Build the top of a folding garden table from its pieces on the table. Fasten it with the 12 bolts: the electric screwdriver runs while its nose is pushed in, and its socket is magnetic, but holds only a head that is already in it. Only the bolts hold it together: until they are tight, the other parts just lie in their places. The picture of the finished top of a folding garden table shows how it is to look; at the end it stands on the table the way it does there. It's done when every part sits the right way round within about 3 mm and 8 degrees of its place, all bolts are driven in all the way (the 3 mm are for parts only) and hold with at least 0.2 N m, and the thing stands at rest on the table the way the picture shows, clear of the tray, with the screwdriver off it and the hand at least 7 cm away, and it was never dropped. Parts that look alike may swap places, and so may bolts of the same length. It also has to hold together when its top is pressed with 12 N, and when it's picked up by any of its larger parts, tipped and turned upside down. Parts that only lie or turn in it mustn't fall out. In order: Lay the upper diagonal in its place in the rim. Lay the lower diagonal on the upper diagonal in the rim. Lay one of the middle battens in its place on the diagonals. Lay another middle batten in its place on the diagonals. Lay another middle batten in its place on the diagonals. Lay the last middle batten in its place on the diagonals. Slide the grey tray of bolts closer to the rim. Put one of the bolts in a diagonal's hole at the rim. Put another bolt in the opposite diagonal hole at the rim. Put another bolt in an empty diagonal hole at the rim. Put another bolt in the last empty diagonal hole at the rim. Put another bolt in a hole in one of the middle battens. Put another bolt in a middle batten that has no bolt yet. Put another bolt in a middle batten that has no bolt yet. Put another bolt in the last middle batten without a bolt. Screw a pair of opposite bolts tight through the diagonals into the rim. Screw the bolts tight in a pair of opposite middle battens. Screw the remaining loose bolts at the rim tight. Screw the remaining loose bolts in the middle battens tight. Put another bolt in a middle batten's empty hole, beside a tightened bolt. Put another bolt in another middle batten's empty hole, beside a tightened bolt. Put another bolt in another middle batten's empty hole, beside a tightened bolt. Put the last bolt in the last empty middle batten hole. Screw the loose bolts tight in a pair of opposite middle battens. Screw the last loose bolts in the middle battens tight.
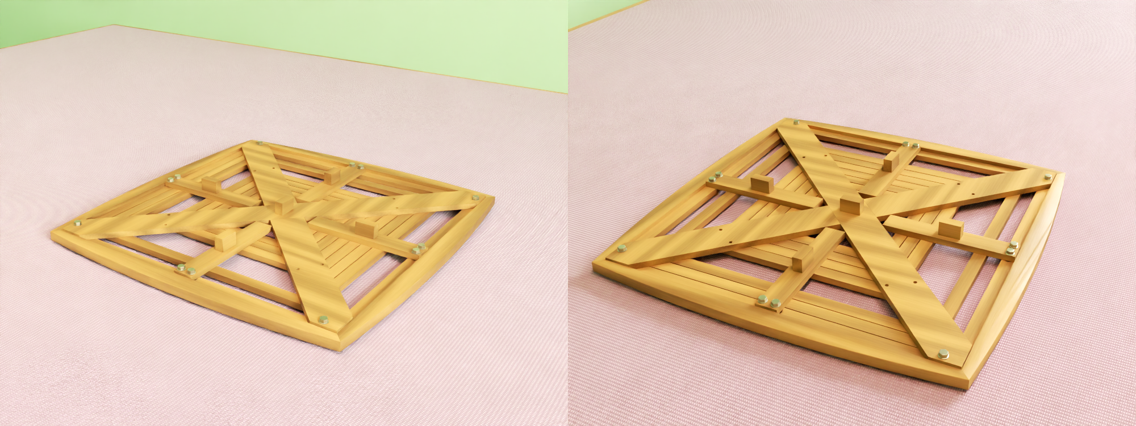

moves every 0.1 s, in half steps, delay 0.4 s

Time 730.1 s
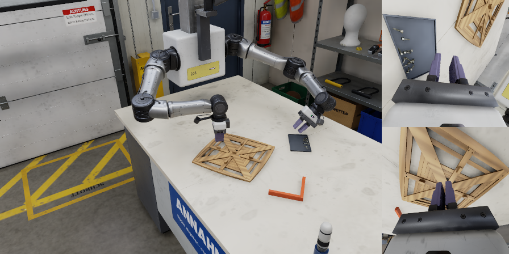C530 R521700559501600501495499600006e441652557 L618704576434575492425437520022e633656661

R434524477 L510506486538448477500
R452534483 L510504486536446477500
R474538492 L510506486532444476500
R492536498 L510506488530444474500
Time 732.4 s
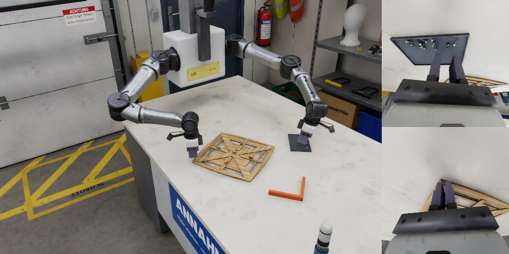C530 R492714549502600501495499600005e412653566 L624715569479598508458499409022e622647642

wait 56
L500502500500500500487
R500504500 L500506498500498500500
R500508500 L500510498
R500508500 L500516500500498498500
L500520500
R500504500 L500520500
L500516500
R500502500 L500512500
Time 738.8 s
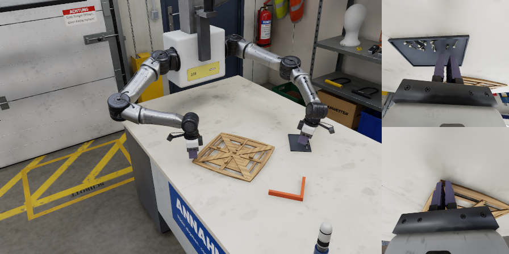C530 R492715549502600501495499600005e412654566 L624716569480598508459499409007e622648642

R500502500 L500508500
R500504500
R500506500 L500500500500500500493
hold
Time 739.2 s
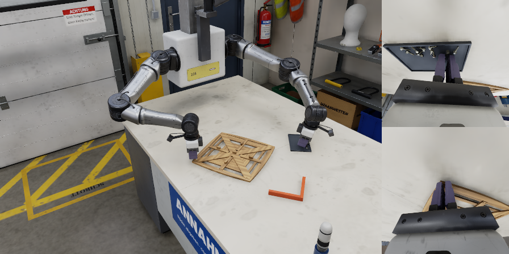C530 R492716549501600501495499600005e412654566 L624720569480598508459499409007e621650642

hold
hold
hold
hold
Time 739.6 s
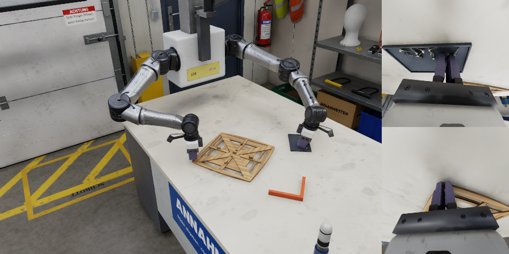C530 R492717549501600501495499600005e412654566 L624721569480598508459499409007e620651641

hold
hold
hold
hold
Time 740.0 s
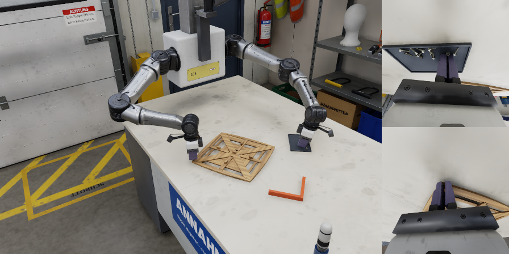C530 R492717549501600501495499600005e412654566 L624721569480598508459499409002e620651641

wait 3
L500494500
L500488500
L502484500
L502484500
hold
hold
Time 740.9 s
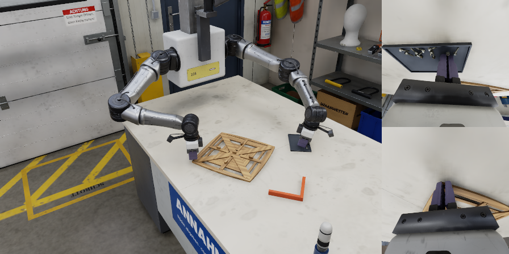C530 R492717549501600501495499600005e412654566 L624720569480598508459499409002e620651641

hold
hold
hold
hold
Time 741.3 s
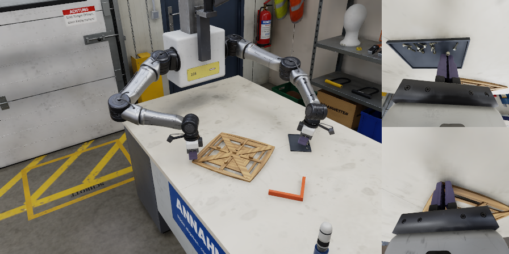C530 R492717549501600501495499600005e412654566 L624717569480598508459499409002e621649642

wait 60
R500502500 L500490500
R500504500 L500478502
R500506500 L498468502496510504500
R502506500 L492462504492522512500
R500506500 L488468506486536518500e518486520
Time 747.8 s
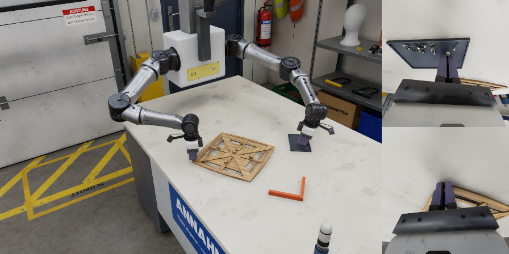C530 R492717549502600501495499600005e412654566 L624717569480598508459499409002e621649642

L484482510478548522500
R498504500 L482488512472556526500
L482490514468558526500
R496504500 L480492514466558524500
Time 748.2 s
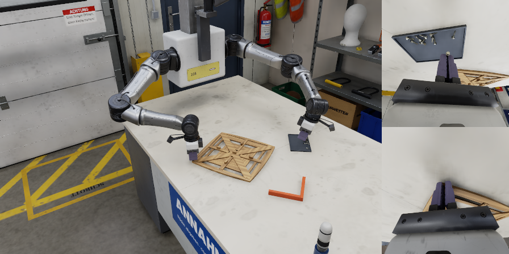C530 R492717549502600501495499600005e413655566 L623710569475597506449493414002e624646644

R496504502 L480490512464556525500
L480490512460554525500e512516526
R500504504 L480490512458552523500
R502504502 L482492512456550519500
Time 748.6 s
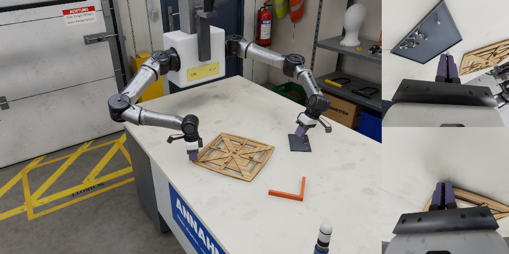C530 R492717549502600501495499600005e412655566 L619708572458591500423465447002e629648650

L482492512454548519500
L484490512450546519500
R500504500500500502515 L482488512448546519500
R498504500500500502507 L482488512446544517500
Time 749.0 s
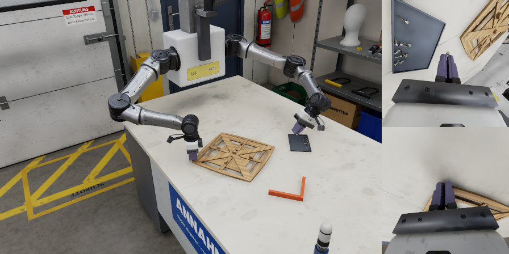C530 R492717549502600500495500600005e412654566 L614705574442581494419441495002e632652656

L482488512442542515500
L482490512440538515500e502526526
L482490512442534513500
R500500502 L484488512440532513500
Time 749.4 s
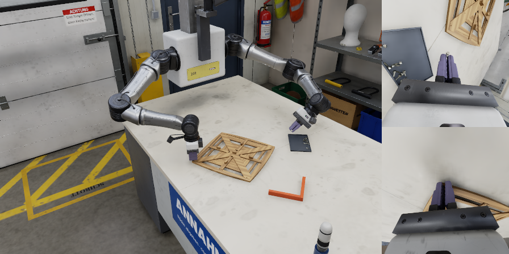C530 R492717549501600500495500600005e413654566 L610703576428568489435439545002e633658662

R500492500 L484488510438530511500
R500478500 L480490508444524509500
R502462502 L474492506454518509500
R514452504 L466494500470512506500
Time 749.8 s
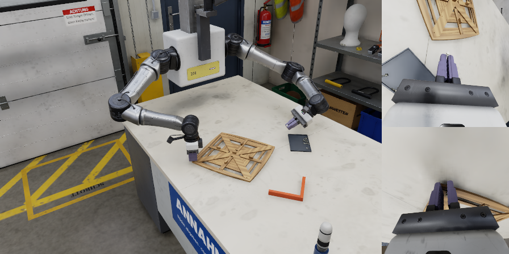C530 R492718549501600501495499600012e413654566 L605699579416551483462467586002e633666669

R532452510 L462498493486506502500
R556460519 L466500491e498502494
R578468527 L478500494
R592476533 L490498498500500500500
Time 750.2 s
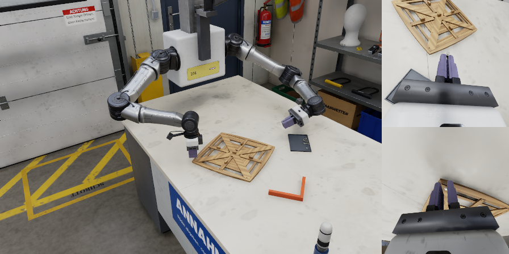C530 R492712550501600500495500600012e412653566 L601697581410540480476495597002e632672672

R595480535
R590480533e590500481
R590478533
R590478533
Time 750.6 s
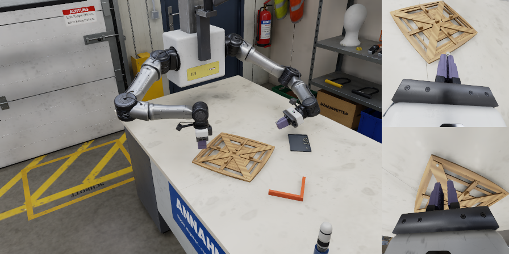C530 R506704554501600500495500600012e421652562 L594697579410538480478499598002e631673671

R592480533
R590478533
R588480531
R586480531
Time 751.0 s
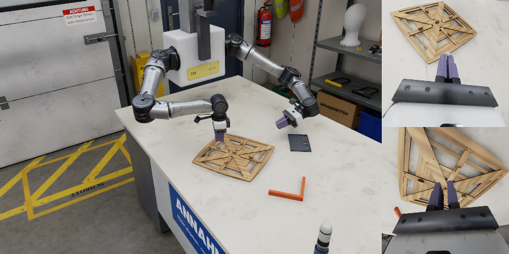C530 R526699561500600501495499600012e441653557 L594697579410538480478499598002e631673671

R586478533
R588478533
R590478533
R590480533
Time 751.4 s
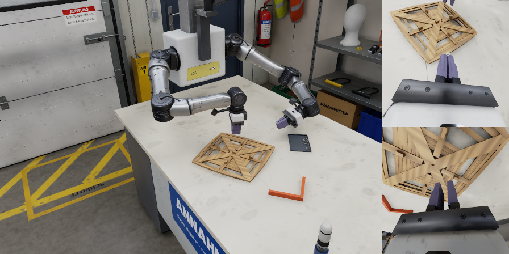C530 R546694568500600501495499600012e462652557 L594697579410538480478499598002e631673671

R586482531
R578488525
R566498517500502498500
R554508509
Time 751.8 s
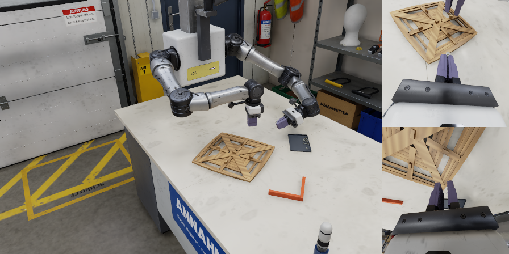C530 R566690575500600501495499600012e482650561 L594697579410538480478499598002e631673671

R544514503500500500500
R534514502
R526514502
R516510500
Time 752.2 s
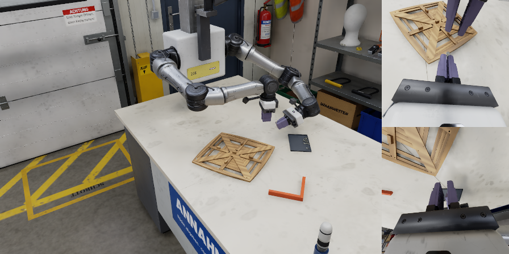C530 R583688580501600501496499600012e499647568 L594697579410538480478499598002e631673671

R508506500
R504504500
hold
hold
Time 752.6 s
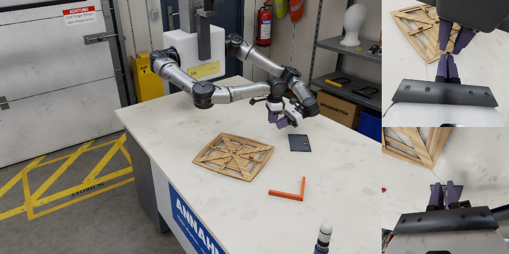C530 R590691580500600501495499600012e507648573 L594697579410538480478499598002e631673671

hold
hold
hold
hold
hold
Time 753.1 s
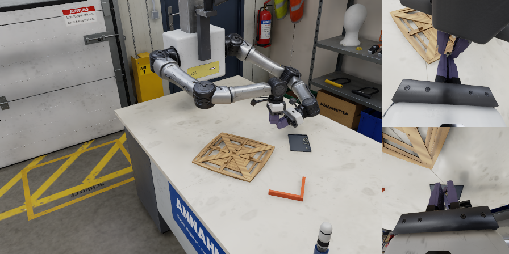C530 R590692580501600501495499600012e508648574 L594697579410538480478499598002e631673671

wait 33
R500500500500500500488
hold
hold
hold
hold
hold
hold
hold
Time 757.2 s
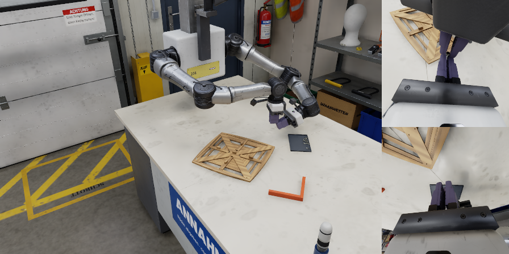C530 R590692580501600501495499600006e508648574 L594697579410538480478499598002e631673671

L500500500500500500514
L500500500500500500510
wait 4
R498498500 L502502500
R496494500 L506504502
R492492498 L512506504
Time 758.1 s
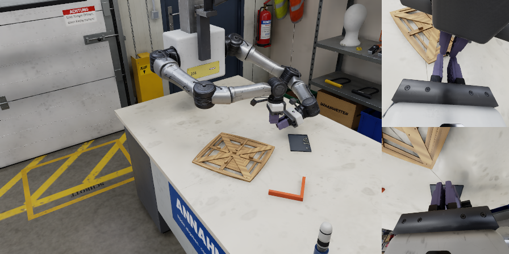C530 R590692580501600501495499600006e508648574 L594697579410538480478499598016e631673671

R488496492 L526510506
R484508480 L540510509
R479530464 L556504513
R479550456 L568498517500500496500
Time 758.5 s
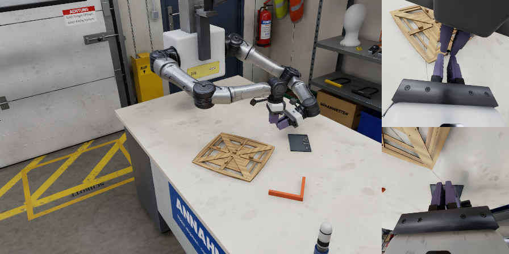C530 R590691580501600501495499600006e507648573 L595698580410538480478499598012e631673671

R481562452 L572494519502500486500
R485564454 L566492517508500472500
R490560466 L558488513511500456500e528444506
R494554480 L554484511513500444500
